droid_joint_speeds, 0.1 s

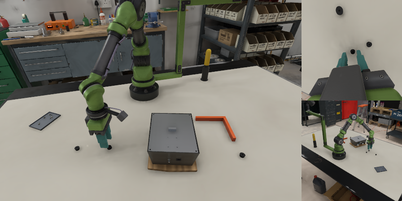R joints 11 34 -25 104 5 54 47, 364 -215 45, 0 0 -100, -96 29 0, 32. Camera 825 -128 505, -82 16 -56, 22 97 -4

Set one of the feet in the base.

[0.01, -0.01, 0.00, 0.02, 0.01, -0.02, -0.01, 0.66]
